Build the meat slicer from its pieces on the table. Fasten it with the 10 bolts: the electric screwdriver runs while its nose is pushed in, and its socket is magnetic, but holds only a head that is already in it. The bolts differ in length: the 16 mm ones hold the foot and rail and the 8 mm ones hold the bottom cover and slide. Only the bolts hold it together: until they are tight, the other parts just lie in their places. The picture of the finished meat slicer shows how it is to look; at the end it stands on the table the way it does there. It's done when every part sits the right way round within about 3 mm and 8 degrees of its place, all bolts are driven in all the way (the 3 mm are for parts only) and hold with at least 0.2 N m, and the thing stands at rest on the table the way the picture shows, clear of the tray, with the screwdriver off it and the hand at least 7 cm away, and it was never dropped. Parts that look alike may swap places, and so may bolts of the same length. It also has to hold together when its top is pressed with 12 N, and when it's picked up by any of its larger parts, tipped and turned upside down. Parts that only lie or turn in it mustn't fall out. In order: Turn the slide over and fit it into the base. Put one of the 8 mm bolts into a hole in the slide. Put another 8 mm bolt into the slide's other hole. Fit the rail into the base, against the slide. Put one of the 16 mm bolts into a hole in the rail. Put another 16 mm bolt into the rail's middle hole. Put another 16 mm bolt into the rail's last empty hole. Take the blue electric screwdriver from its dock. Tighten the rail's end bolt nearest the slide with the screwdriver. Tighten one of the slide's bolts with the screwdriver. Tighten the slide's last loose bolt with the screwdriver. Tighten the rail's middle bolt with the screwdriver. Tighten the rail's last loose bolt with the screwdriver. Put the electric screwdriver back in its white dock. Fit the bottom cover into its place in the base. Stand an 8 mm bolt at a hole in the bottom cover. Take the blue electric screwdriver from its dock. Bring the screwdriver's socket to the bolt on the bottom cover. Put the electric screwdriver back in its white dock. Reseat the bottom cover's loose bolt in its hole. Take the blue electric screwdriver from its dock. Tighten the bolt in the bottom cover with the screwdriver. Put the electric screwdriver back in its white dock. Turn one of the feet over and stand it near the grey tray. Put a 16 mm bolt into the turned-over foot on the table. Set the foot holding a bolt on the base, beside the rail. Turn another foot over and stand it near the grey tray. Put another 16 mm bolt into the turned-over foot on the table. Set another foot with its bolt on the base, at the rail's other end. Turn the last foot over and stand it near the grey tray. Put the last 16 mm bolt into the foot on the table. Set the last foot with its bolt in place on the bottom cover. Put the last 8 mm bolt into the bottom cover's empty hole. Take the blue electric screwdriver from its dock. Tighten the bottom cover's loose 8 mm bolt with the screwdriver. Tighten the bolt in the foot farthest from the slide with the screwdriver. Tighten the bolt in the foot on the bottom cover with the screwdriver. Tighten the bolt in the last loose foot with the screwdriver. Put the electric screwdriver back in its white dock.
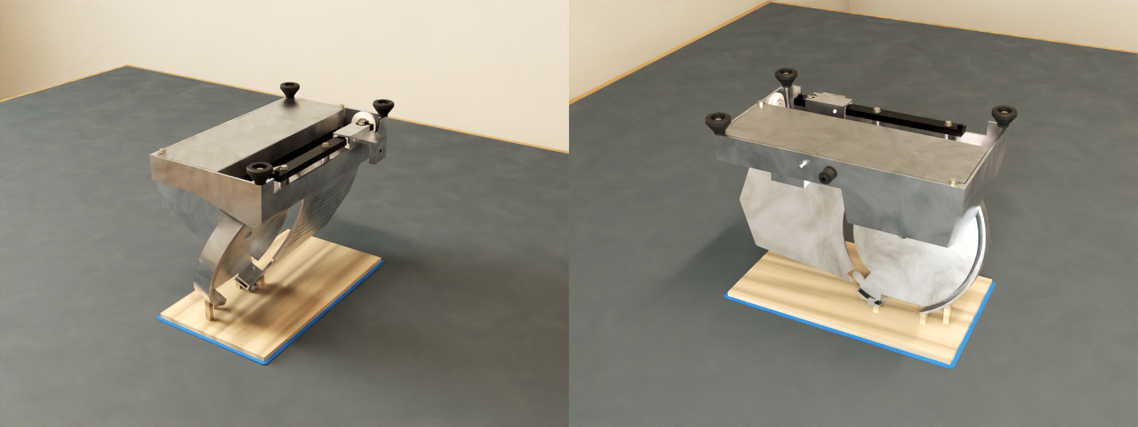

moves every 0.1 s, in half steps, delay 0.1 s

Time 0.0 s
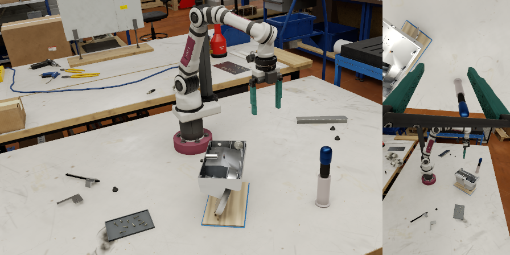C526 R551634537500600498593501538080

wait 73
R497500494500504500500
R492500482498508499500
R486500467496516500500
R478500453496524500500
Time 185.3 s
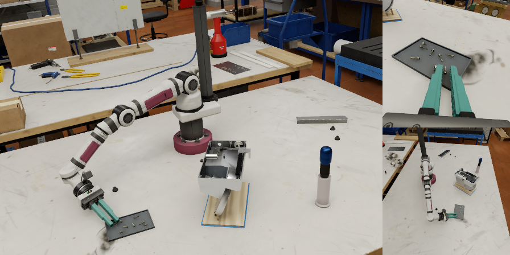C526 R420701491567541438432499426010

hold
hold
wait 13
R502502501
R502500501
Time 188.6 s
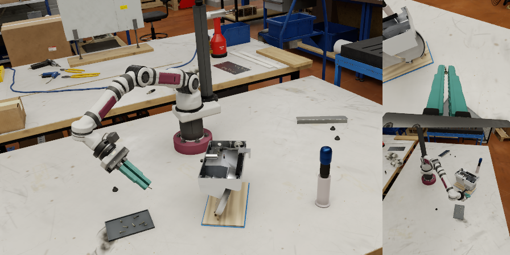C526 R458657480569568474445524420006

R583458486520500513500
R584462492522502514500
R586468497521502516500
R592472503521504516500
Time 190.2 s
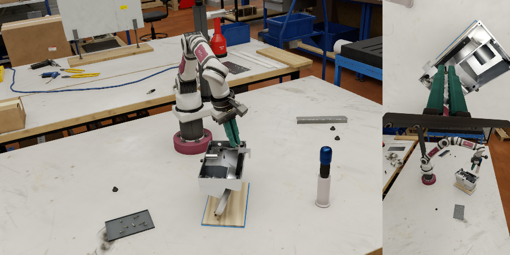C526 R523644509513597520412520458006

R524514573514512528500
R516520562511510526500
R511526547507506520500
R507530529505504512500
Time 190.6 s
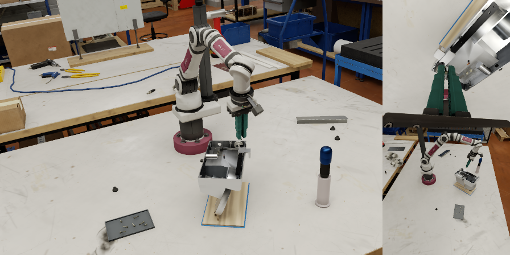C526 R527647522496596526406506465006

R504528514502502505500
R503522504
R502514501
hold
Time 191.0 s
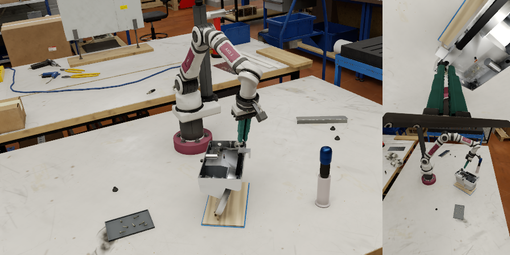C526 R528653526491596528406501467006

R500502500
hold
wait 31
R500500500501500494500
R500502500504500489500
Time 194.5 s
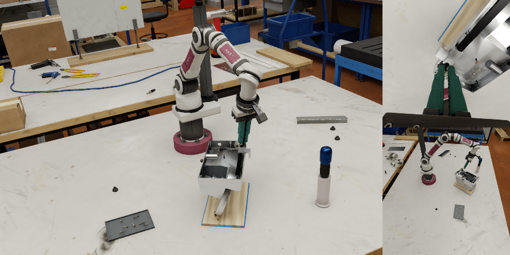C526 R528653526491596528406501467006

R500504500506502481500
R500504500507502474500
R500506500507500474500
R500508500507500479500
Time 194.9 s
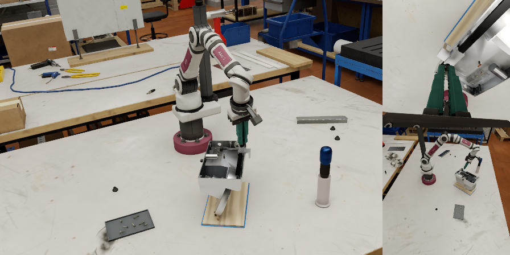C526 R529654526507594532407518468006

R500508500505500487500
R499508502
R499506502
R500504500
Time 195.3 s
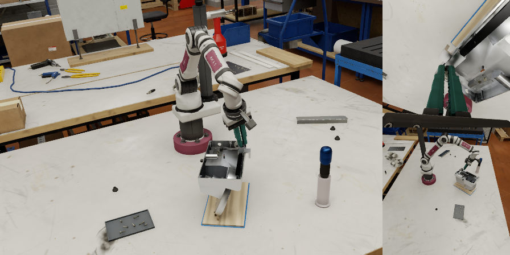C526 R528656526514592535409526469006

R500504500
hold
hold
R500502500
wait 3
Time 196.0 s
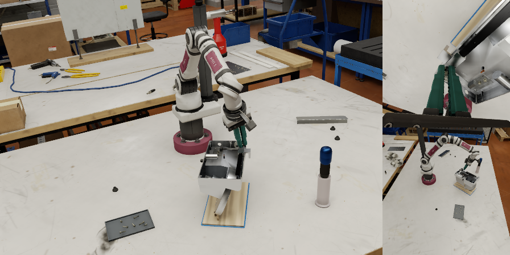C526 R528656526514592535409526469006

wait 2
R500504500
R500506500
R500508500
R500510500
hold
R500500500500500500500
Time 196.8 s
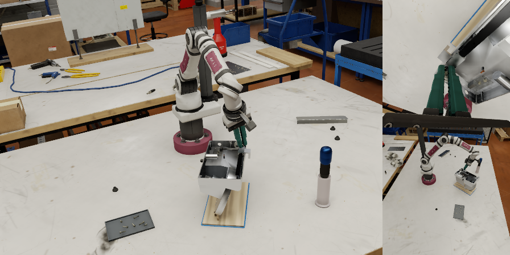C526 R528657526514592536409526469006

hold
hold
hold
hold
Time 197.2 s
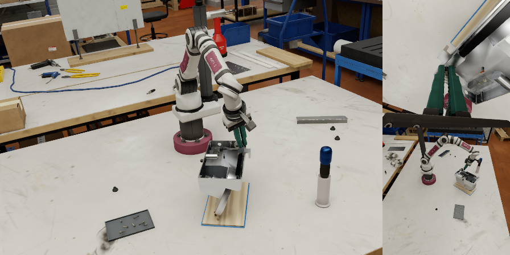C526 R528656526514592536409526469006

hold
hold
R500500500500500500515
R500500500500500500509
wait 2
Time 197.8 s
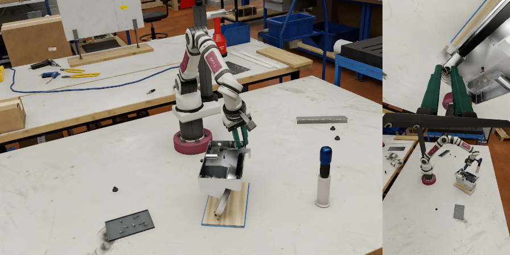C526 R528656526514592536409526469021

hold
hold
R500500500499500502504
hold
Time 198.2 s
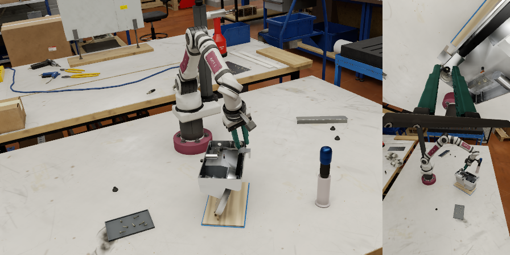C526 R528657526514592536409526469015

hold
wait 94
R500498500
R500496500
R500490500
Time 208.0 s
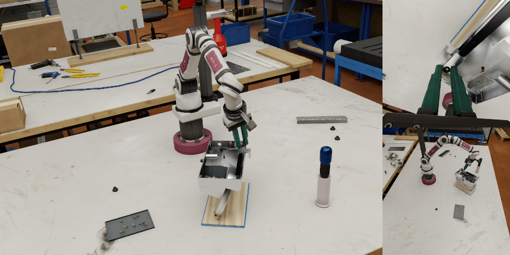C526 R528656526513593535409525468015

R501482498
R506474497497498496500
R515470494498498492500
R533472491494498485500
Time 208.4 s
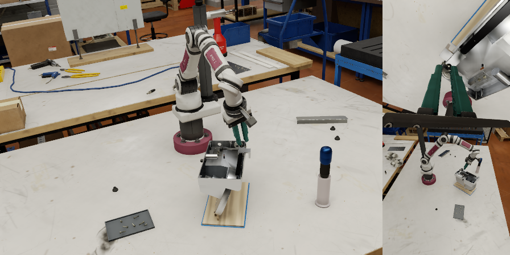C526 R529653526514593534409526468015

R551478487491498479500
R564484483488498473500
R574486482483498468500
R578484479482498467500
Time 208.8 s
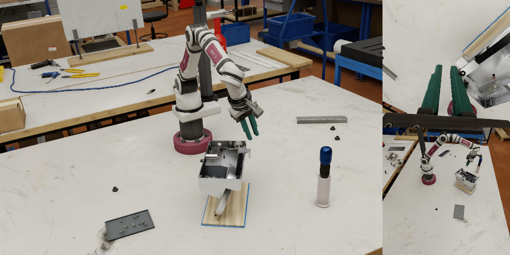C526 R539648523527592529414537464015

R579480477480498466500
R576478474477498467500
R573474472477500467500
R569470470476502469500
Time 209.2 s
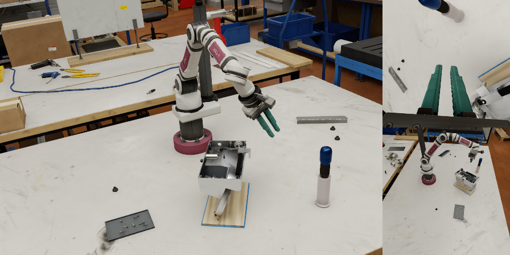C526 R556644519548586517425550456015

R567466466474506469500
R562464463472508473500
R556462460471508475500
R549462456470510476500
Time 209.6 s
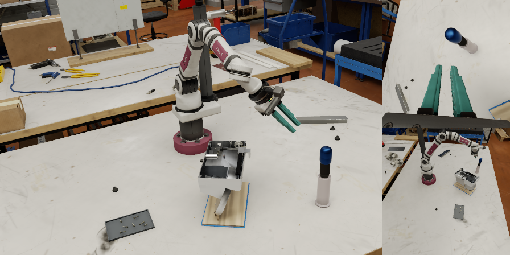C526 R571637512565576501436556448015

R541462454469512478500
R533460452468516480500
R528460449468518484500
R518462451469520490500
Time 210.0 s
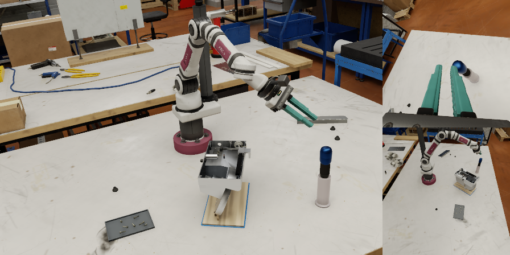C526 R581629502576562480440554441015

R509464450470524492500
R498470453471526495500
R488476455472528501500
R477486460476530507500
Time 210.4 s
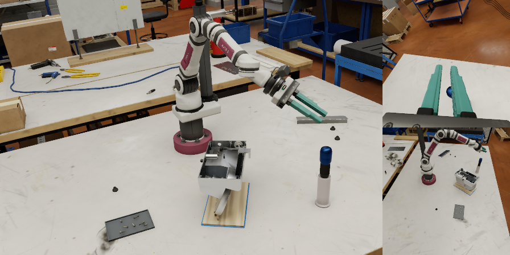C526 R583622491574551456434544440015

R466492463480532512521
R457500470483532514500
R452506476486532517500
R453512486492526518500
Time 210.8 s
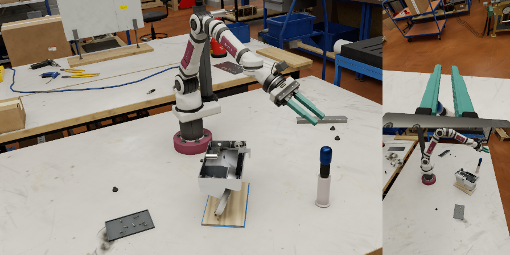C526 R576620482556547431417529452032

R458518497499520518500
R460520503504518518500
R457526508506520522500
R447534517509522525500
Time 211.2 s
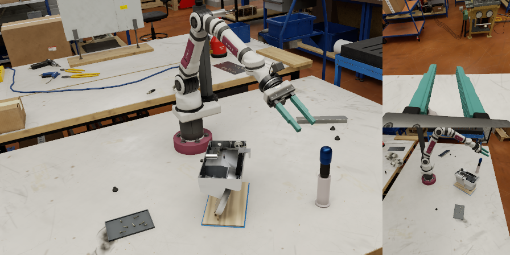C526 R568623481541550424409518463036

R441540524511522529500
R441544536516520529500
R444544544519518529500
R445544550522516530500
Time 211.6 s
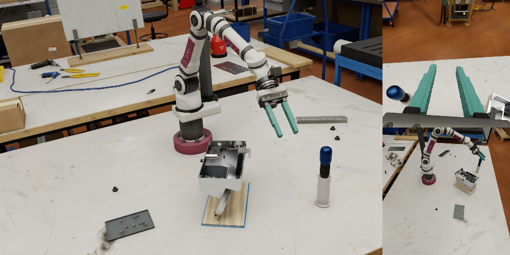C526 R556631486518562424402502478036

R448544556525512530500
R452542562528510527500
R455540569529510525500
R457538574530508524500
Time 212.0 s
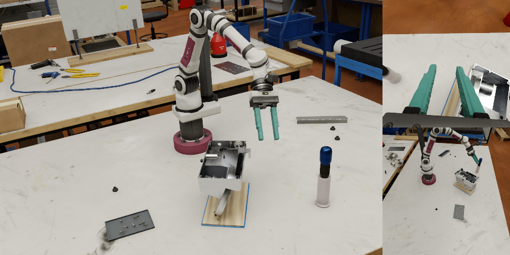C526 R544640498498576435402485486036

R459534578531506522500
R464532581534504521500
R469530577533504518500
R475530571530502516500
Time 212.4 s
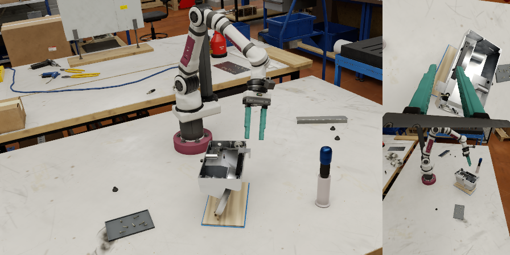C526 R535647515482586453405472485036

R481530558525502512500
R488528539518502508500
R493524521511502506500
R495518509
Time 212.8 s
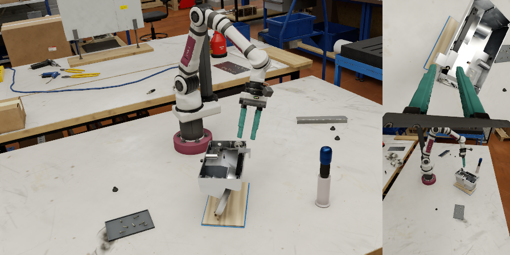C526 R531654528473591470408466480036

R498512504
hold
hold
hold
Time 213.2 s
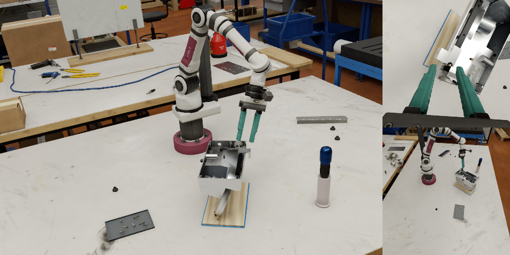C526 R530656529472592471408466480036

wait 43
R499500497497498501500
R500500496493494501490
R500500496486492501500
R497500494480490503500
R496500491475486504500
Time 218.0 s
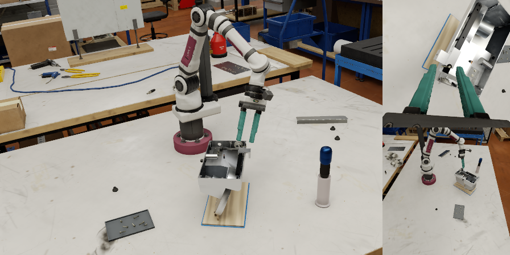C526 R530656528473589463409463479028

R496500491474484506500
R497500494474486506500
R498502495479488505500
R500506496485492503500
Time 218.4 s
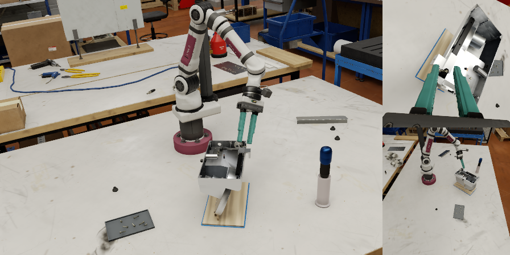C526 R529656526474580446413456477026

R501506498490496501500
R500506500
hold
hold
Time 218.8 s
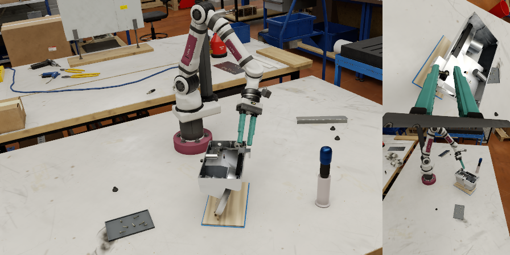C526 R529657525476575438414454477026

hold
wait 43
R500502500
R501504498
R501506498
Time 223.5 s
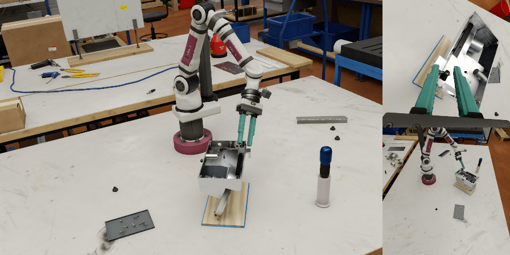C526 R529658525476575439414454477026

R500506500
R500506500
R500506500
R500506500
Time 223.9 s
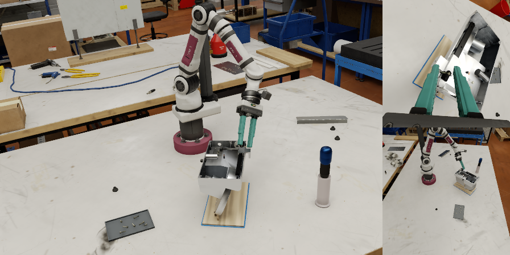C526 R530659525476575439414454477026

hold
R500502500
hold
hold
hold
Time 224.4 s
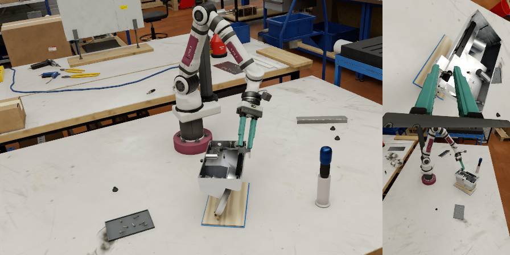C526 R530660525476575439414454477026

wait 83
R500502500
hold
hold
hold
hold
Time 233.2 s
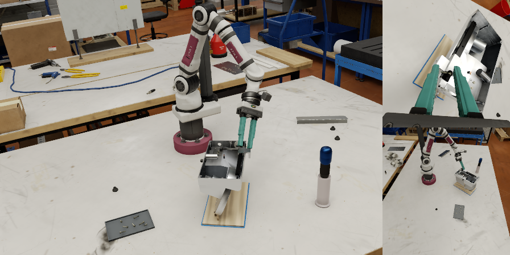C526 R530660525476575439414454477026

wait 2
R500500500500500500497
R500500500500500500508
R500500500500500500497
hold
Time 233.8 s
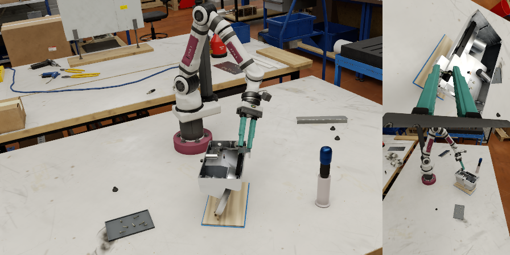C526 R530660525476575439414454477024

hold
R498500499500500500497
hold
hold
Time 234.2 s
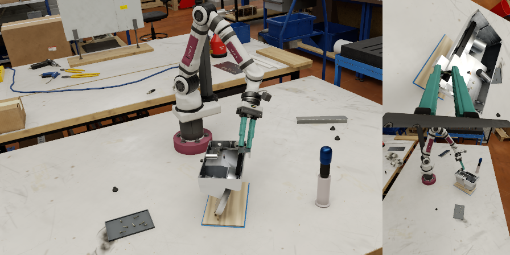C526 R529660525476575439414454477019

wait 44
R500500500
R501498498
hold
R500498500
R500496500
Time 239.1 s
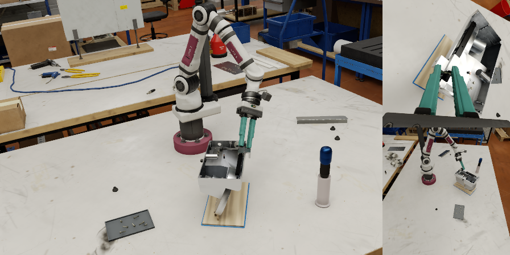C526 R530660525476575439414454477019

hold
hold
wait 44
R500498500
R500496500
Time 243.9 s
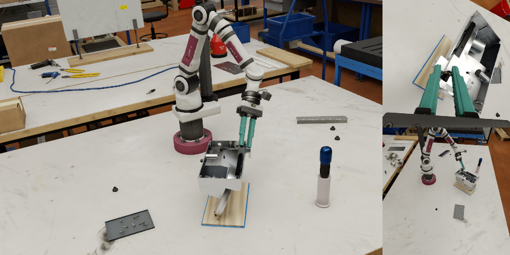C526 R530659525476575439414454477019

R500492500
R502490501
R505486503
R511482504
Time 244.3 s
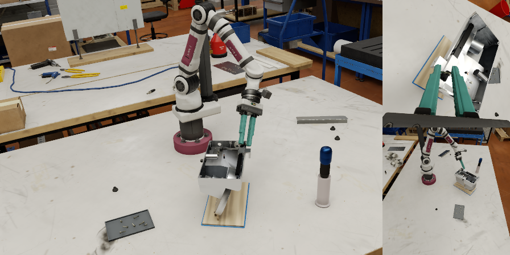C526 R530657525476575439414454477019

R523480504499500497500
R536482506498502495500
R548488504496506486500
R560496503495510479500
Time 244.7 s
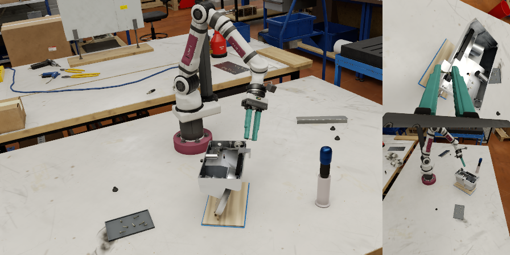C526 R537653526478575438412458479019

R569512508496514475500
R573530513497516473500
R572550519499518472500
R566568525501520473500
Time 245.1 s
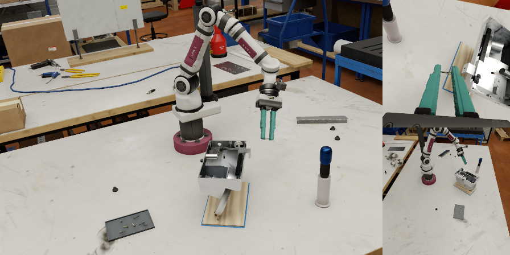C526 R551658529484577438404473490019

R556578531504520477500
R550584534506518481500
R545588539505520482500
R542590539505520482500
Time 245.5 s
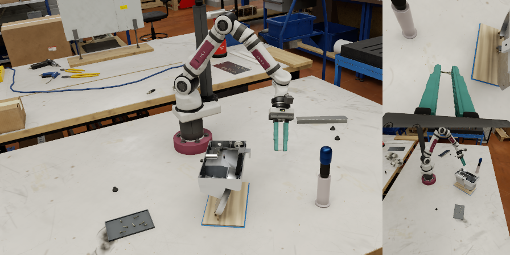C526 R563675535487581442401488505019

R534586537506518485500
R528580532505516487500
R520568522504512489500
R514558512502506492500
